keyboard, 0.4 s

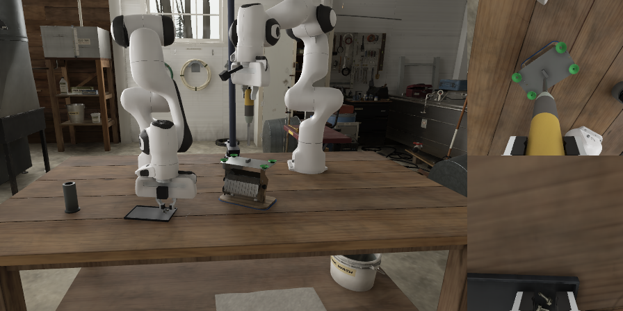R -222 453 1002, 0 100 0, 100 0 -9, 19. L 54 91 1103, 0 100 0, -46 0 89, 32. Camera 473, 0 27 96, 100 -1 0

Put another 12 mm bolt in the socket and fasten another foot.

R> f2 w1 L> x31
